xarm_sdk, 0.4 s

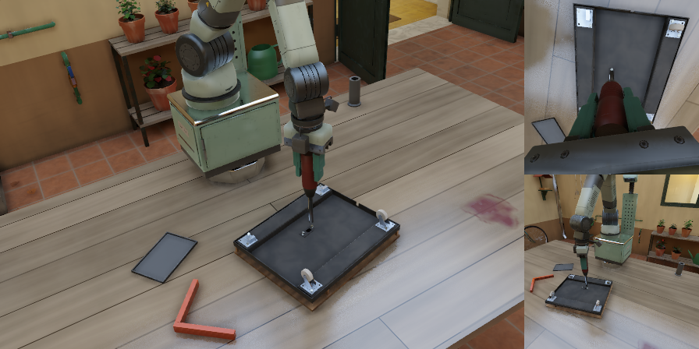R 401 24 198, 0 0 -100, 87 50 0, 35. Camera 1191 -469 869, -73 35 -58, 48 87 -9
arm.set_servo_cartesian([401.4, 23.8, 197.6, -179.9, 0.1, 120.1])
arm.set_gripper_position(320)

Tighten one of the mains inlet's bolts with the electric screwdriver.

arm.set_servo_cartesian([400.6, 22.6, 207.6, -179.9, 0.1, 120.0])
arm.set_gripper_position(3)
